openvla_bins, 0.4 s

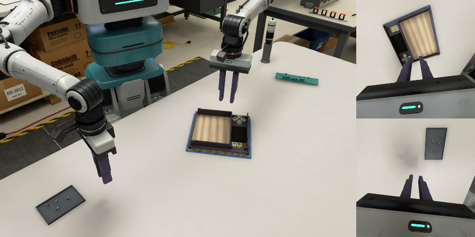R -200 155 827, 2 79 61, -59 -48 65, 20. L 172 -74 1072, 1 80 61, -93 -21 29, 27. Base. Camera 718, -1 -79 -61

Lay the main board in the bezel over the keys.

107 130 131 127 73 86 55 172 104 162 128 127 127 102 128 128 128
